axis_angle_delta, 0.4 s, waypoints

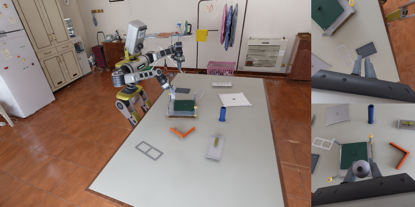R 482 -119 220, 50 28 -82, 50 -87 1, 35. L 368 232 272, -1 0 -100, -87 50 1, 11. Base. Camera 1033 -1212 873, -48 71 -52, 86 51 -9

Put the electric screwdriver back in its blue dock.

right position: 0.0 0.0 -0.5; rotation: 0.00 0.99 -0.16 0.6; gripper: 1.5
left position: 0.1 0.0 0.0; rotation: -0.73 0.67 -0.14 0.1
base: 0.0 0.0 0.0
